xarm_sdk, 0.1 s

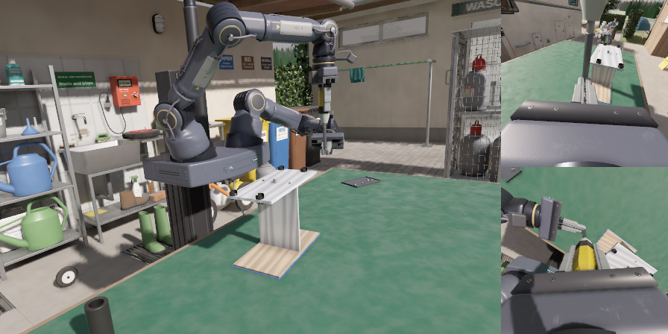R 468 69 370, -1 0 -100, 70 -72 0, 33. L 463 79 225, 34 -92 -19, -94 -35 0, 2. Base. Camera 929 -908 436, -61 76 -23, 79 61 -7
right.set_servo_cartesian([467.7, 69.4, 369.8, -179.9, 0.5, 44.3])
right.set_gripper_position(253)
left.set_servo_cartesian([462.9, 79.5, 225.3, -179.4, -79.2, -70.3])
left.set_gripper_position(14)
base.move(0.0, 0.0, 0.0)

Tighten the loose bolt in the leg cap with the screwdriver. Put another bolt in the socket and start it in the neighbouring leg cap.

right.set_servo_cartesian([467.6, 69.3, 371.3, -179.9, 0.7, 44.3])
right.set_gripper_position(0)
left.set_servo_cartesian([463.2, 79.3, 224.5, -179.9, -79.2, -69.9])
left.set_gripper_position(130)
